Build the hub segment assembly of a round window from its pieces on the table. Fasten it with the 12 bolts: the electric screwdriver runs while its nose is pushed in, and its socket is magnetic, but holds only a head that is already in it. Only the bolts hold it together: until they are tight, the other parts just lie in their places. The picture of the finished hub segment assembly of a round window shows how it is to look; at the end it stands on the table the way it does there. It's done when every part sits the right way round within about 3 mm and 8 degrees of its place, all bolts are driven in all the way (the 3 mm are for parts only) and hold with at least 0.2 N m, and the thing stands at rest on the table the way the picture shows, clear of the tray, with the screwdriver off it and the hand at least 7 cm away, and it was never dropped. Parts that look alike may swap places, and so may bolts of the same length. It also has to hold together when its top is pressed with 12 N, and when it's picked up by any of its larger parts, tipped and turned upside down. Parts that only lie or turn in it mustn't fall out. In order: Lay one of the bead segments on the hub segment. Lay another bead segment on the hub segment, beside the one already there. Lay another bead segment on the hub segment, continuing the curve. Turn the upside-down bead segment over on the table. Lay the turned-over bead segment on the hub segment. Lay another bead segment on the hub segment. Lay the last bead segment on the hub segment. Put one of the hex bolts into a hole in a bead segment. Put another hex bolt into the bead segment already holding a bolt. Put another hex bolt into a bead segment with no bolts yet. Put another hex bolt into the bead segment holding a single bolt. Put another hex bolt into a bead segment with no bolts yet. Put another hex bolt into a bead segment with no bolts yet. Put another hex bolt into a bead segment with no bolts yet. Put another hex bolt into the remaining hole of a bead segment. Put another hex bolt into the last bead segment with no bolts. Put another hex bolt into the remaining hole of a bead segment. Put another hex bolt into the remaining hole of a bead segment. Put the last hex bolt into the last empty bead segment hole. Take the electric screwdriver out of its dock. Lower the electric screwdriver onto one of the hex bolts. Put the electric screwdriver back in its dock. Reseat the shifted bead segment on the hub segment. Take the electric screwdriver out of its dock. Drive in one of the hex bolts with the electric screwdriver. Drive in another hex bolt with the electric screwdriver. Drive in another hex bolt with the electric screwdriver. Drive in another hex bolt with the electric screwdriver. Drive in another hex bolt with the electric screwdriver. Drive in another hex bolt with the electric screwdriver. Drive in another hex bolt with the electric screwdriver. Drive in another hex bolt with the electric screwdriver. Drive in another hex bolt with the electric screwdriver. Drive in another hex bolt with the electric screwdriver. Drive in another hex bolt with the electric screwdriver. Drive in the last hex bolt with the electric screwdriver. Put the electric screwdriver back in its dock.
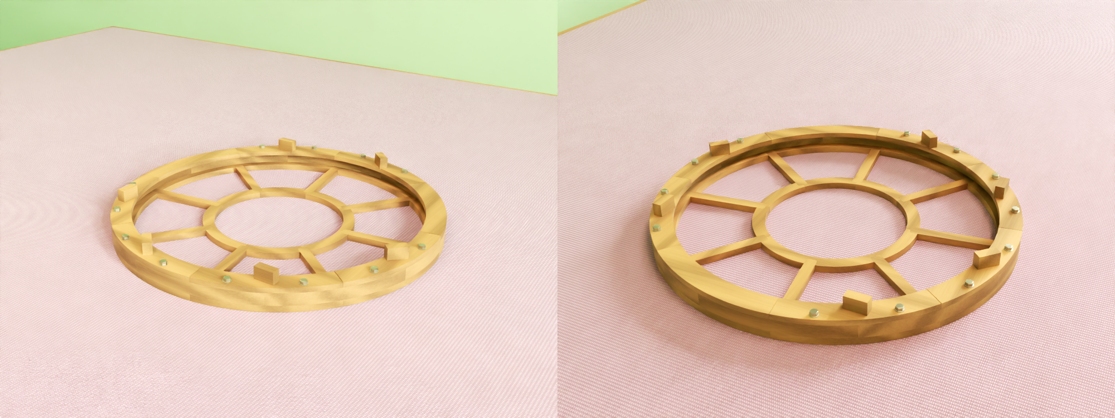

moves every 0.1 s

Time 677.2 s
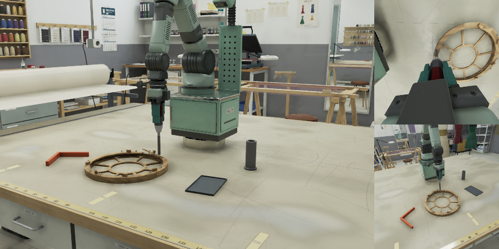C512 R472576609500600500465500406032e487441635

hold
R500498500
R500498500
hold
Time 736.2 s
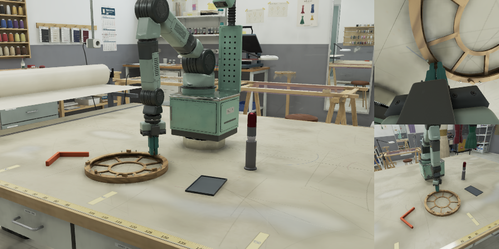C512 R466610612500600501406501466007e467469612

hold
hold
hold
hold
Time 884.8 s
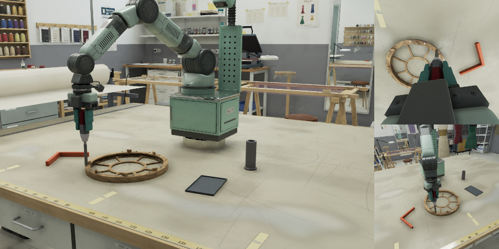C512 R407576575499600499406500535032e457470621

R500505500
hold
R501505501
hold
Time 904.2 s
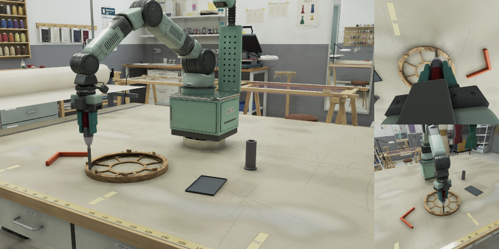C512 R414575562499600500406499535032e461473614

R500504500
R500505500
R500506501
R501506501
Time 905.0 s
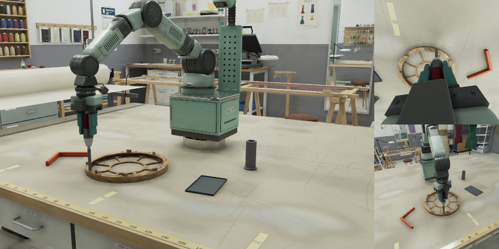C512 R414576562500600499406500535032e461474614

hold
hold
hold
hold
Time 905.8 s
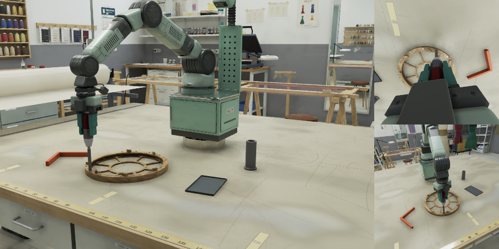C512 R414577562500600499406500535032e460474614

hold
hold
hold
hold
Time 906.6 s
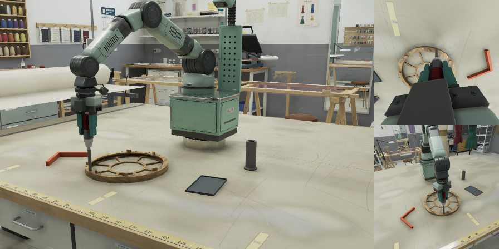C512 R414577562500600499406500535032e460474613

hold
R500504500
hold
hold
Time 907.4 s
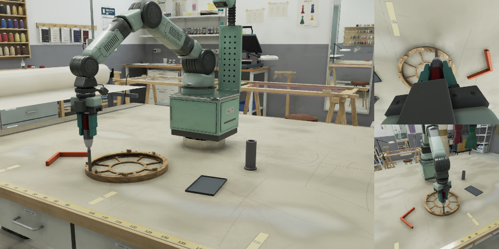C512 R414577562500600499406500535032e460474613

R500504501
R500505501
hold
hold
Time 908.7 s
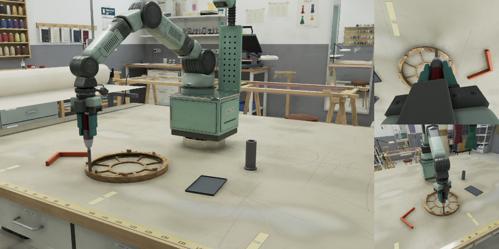C512 R414577562500600499406500535032e460474613

hold
hold
hold
hold
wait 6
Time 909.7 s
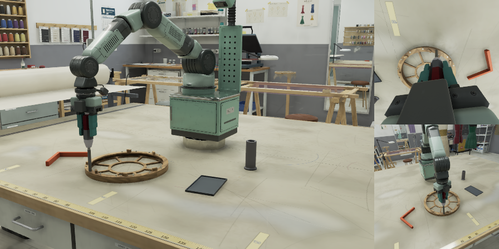C512 R414577562500600499406500535032e460474613

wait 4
R500503501
R500501501
R500499500
R501498498502500502500
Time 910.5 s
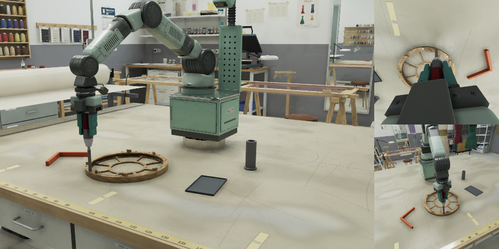C512 R414577562500600500406500535032e460474613

R503499495504500504500
R506500493506500506500
R507501491508500508500
R509502489509500509500
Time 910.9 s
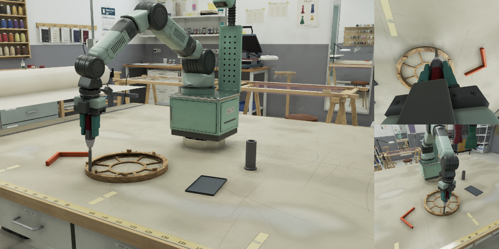C512 R417577559491599510407488534032e466476608

R510502488510500510500
R510502488510500511500
R510503489509500510500
R509504490508500509500
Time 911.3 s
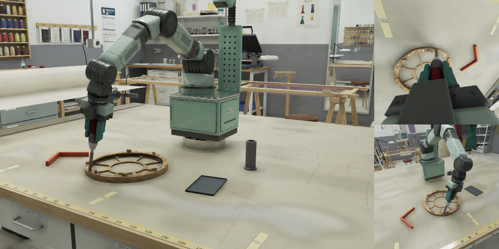C512 R421578554477594524410470531032e476482598

R508503492507500507500
R506501494505500505500
R504494496
R503486497499499499500
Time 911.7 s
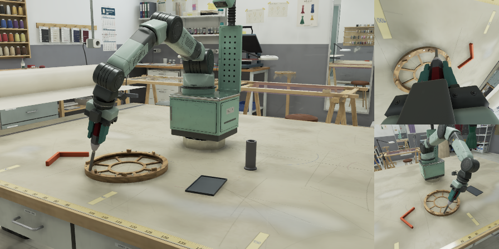C512 R423577552472591529412463529032e481486594

R502480498495500495500
R502480498491500491500
R502484498488500489500
R501489499487500488500
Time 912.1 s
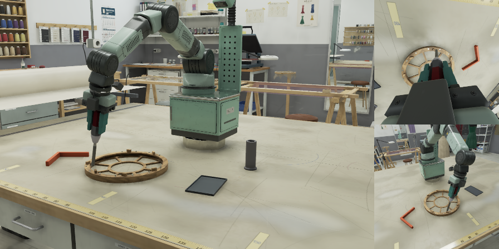C512 R424570551484597516408479533032e477478600

R501496499488500488500
R500499499489500489500
R501504498491500492500
R501507499494500494500
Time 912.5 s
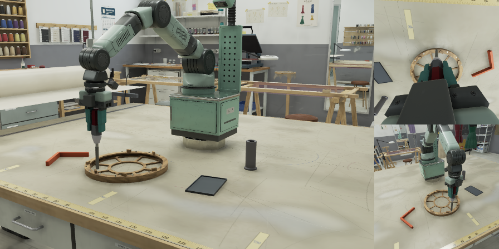C512 R425571550497600502406497535032e469474607

R501508500497500497500
hold
hold
hold
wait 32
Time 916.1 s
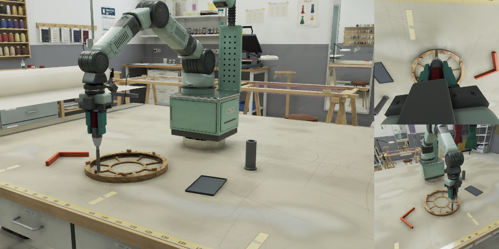C512 R425573551499600500406499535032e468474608

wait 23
R500499501
R500500502500500499500
R500501504
R501501504
R501500503
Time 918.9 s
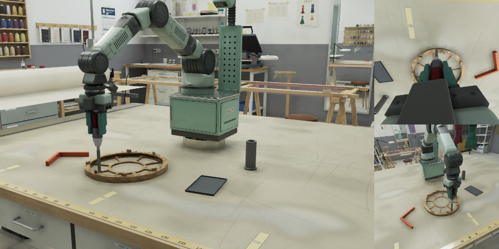C512 R425574552500600500406500535032e467474608

R500500502
R500501502
hold
R500500500
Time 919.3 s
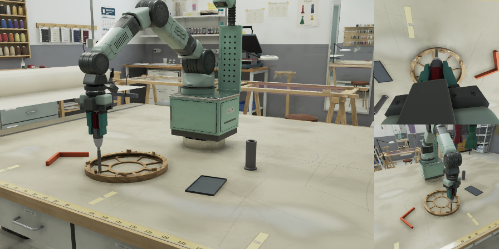C512 R425574553500600500406500535032e467473609

R500500500
R500501500
hold
R500500500
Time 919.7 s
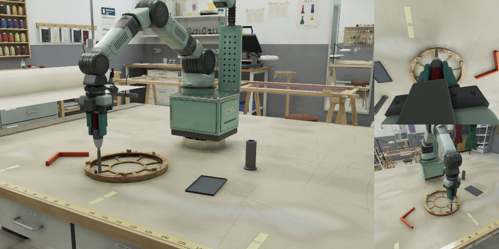C512 R425575553500600500406500535032e467474608

R500500501
hold
R500500501
R500501501
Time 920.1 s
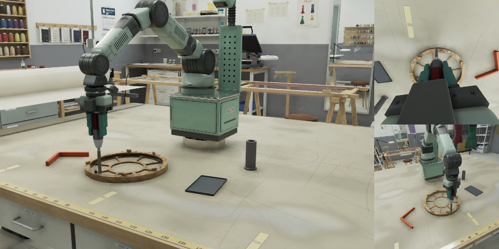C512 R425575553500600500406500535032e467474609

hold
R501501501
hold
R501502500
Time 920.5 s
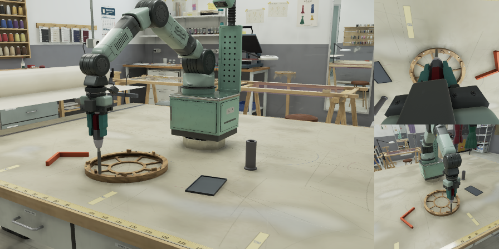C512 R425575553499600500406500535032e467473609

R500503500
hold
R500503501
R501504501
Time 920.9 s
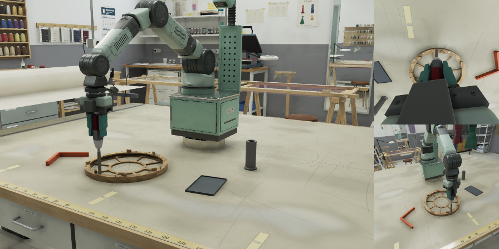C512 R425576553500600500406500535032e467474608

R501505501
R501505501
R500505501
R500505501
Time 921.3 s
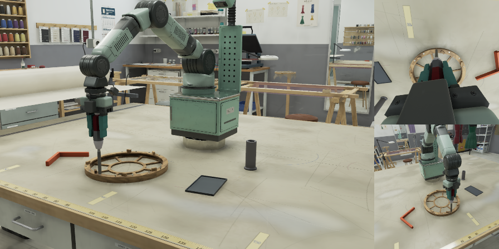C512 R425576553500600500406500535032e467474608

hold
hold
hold
R500505501
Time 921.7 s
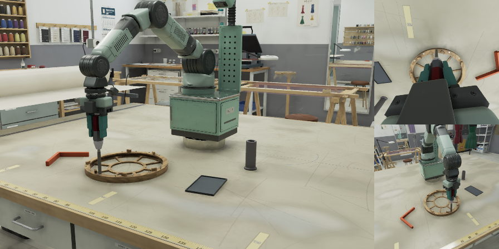C512 R425576553500600500406500535032e467474608

hold
hold
hold
hold
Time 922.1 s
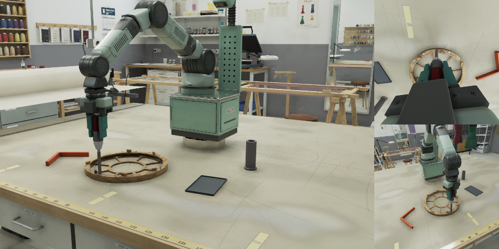C512 R425577553500600500406500535032e466474608

R501505501
hold
hold
hold
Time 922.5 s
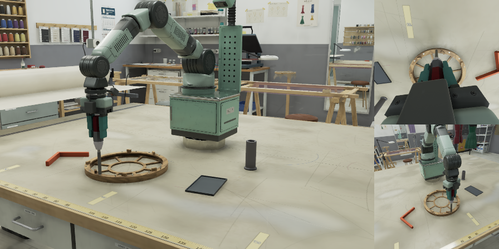C512 R425577553500600500406500535032e467474608

hold
hold
hold
hold
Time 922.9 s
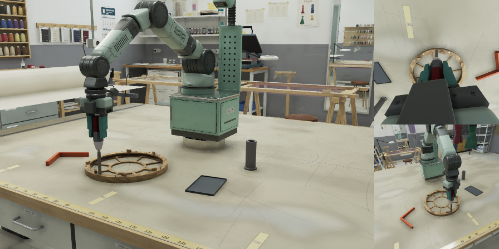C512 R425577553500600500406500535032e467474608

hold
R500505501
hold
hold
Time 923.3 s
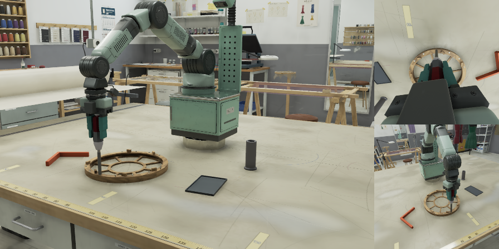C512 R425577553500600500406500535032e466475608

hold
R500505501
hold
hold
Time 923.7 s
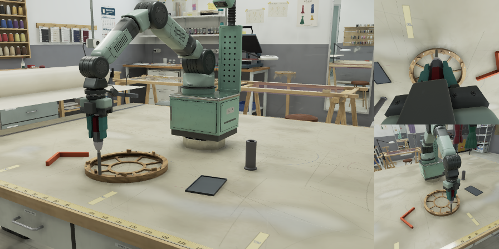C512 R425577553500600500406500535032e466475608

hold
hold
R501505501
hold
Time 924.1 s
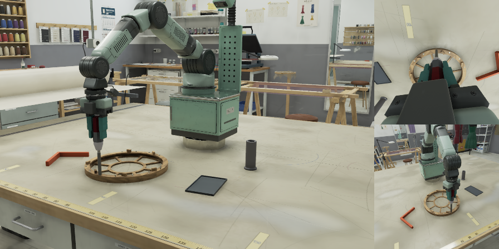C512 R425577553500600500406500535032e466475608

hold
hold
hold
hold
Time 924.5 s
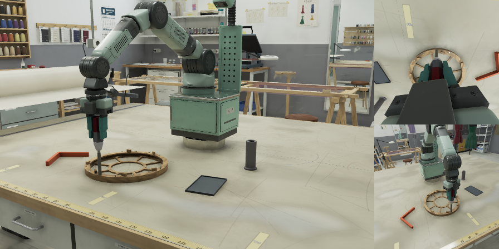C512 R425577553500600500406500534032e466475608

hold
hold
hold
hold
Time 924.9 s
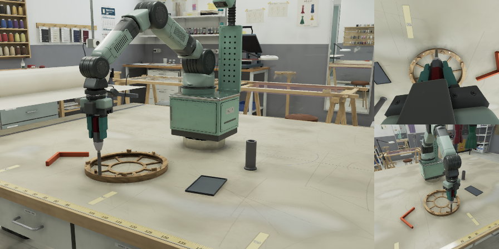C512 R425577553500600500406500535032e466475608

hold
hold
hold
hold
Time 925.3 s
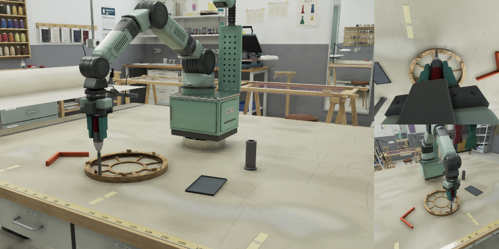C512 R425577553500600500406500535032e466475608

hold
hold
hold
hold
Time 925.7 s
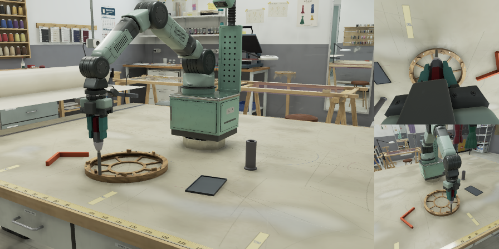C512 R425577553500600500406500535032e466475608

hold
hold
hold
hold
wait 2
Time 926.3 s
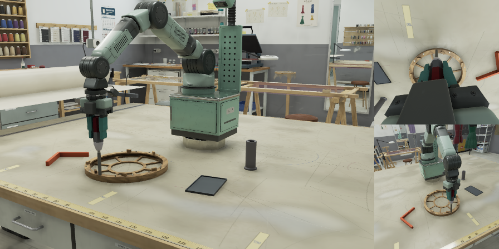C512 R425577553500600500406500535032e466475608

hold
hold
hold
R500503501
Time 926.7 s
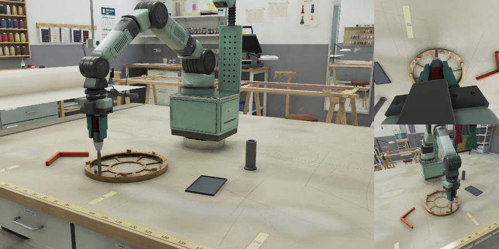C512 R425577553500600500406500535032e466475608

R500501500
R501499500501500501500
R503499499501500502500
R506499498502500505500
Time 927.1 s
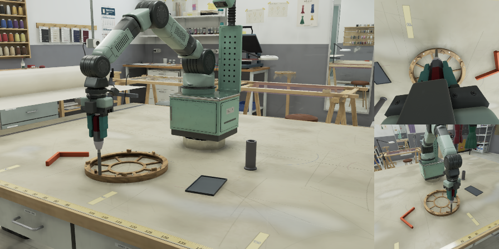C512 R425576553498600500406498535032e468474608

R509500496504500507500
R512501494505500510500
R514502494506500511500
R515503493506500512500
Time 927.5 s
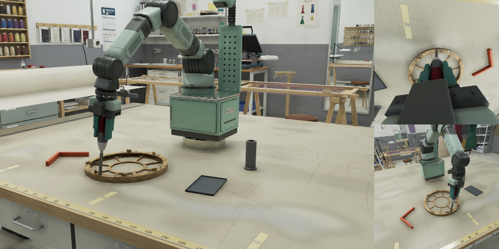C512 R430577550484598507408483534032e478474602

R515503494506500512500
R514503494506500511500
R513503494505500510500
R511502495504500508500
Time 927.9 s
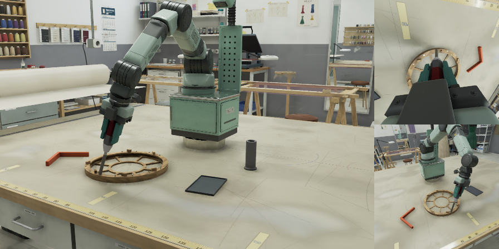C512 R435578548467593515412464532032e491477595

R509500496503500505500
R505493497
R502485499499500498500
R501481499497500493500
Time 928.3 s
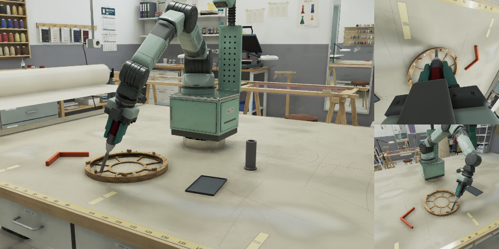C512 R438576547464592517413461531032e494476594

R500481500494500489500
R500486500493500485500
R500491500493500484500
R500496500493500484500
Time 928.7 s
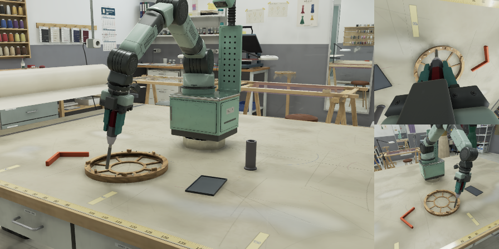C512 R438570547483598508408481534031e484470601

R500501499493500486500
R499504499495500490500
R500507499497500493500
R501506499498500496500
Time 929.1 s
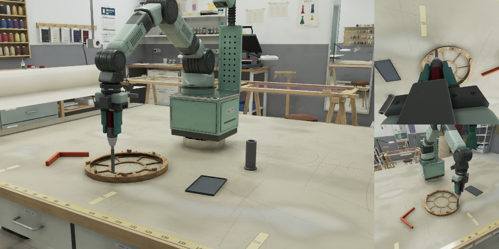C512 R438572546498600501406498534032e476471605

R500503500
R500500500
hold
hold
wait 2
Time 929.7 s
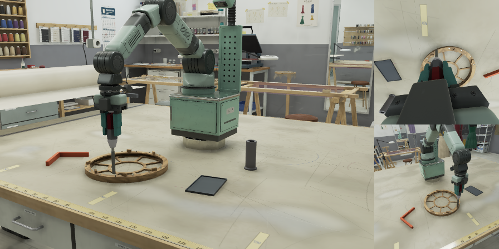C512 R438573546500600500406500535032e475471605

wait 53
R501499502
R502500504
R502500504
R501501504
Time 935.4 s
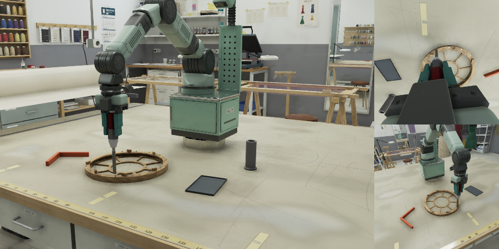C512 R439573548500600500406500535032e475470606

R500501503
R500501502
hold
R500500501
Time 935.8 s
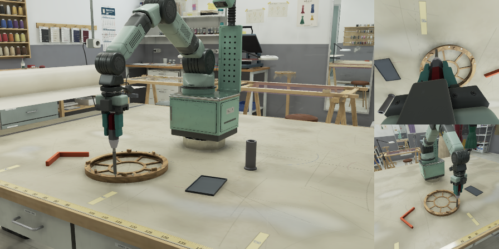C512 R439574548500600500406500535032e475470606

R500501500
hold
R500500500
R500500501
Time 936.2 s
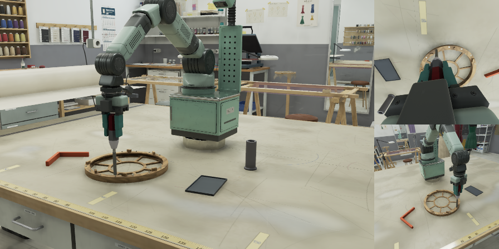C512 R439575548500600500406500535032e475470606

hold
R500501501
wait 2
R500502501
hold
R500503501
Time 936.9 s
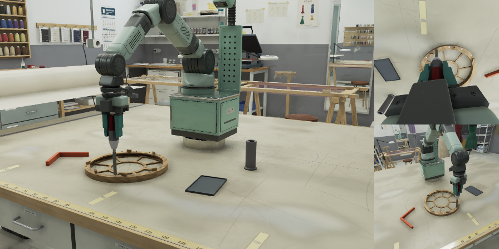C512 R439575549500600500406500535032e475470606

hold
R501504500
hold
R501504501
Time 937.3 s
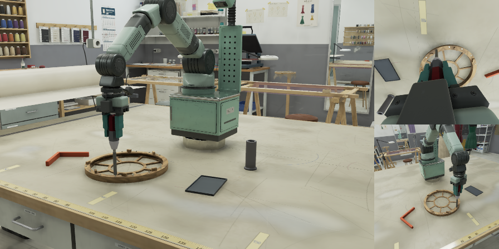C512 R439575549500600500406500534032e475470606

R500505501
R500505501
R500506501
R501506501
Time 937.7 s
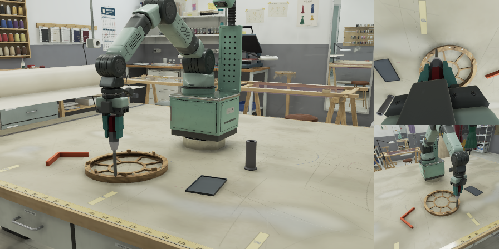C512 R439576549500600500406500534032e475471606

R500505501
hold
hold
hold
